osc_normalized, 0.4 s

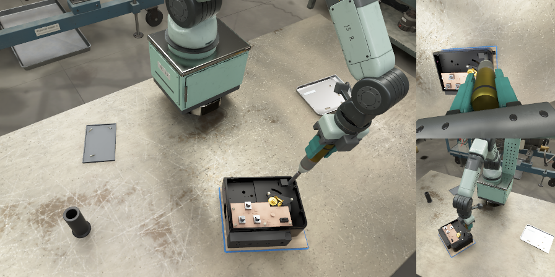R 492 12 235, -14 -6 -99, 42 90 -11, 33. Camera 662 -489 829, -46 40 -80, 57 82 8

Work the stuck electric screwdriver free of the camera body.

[-0.002, -0.002, 0.001, 0.005, -0.007, -0.006, 1.00]
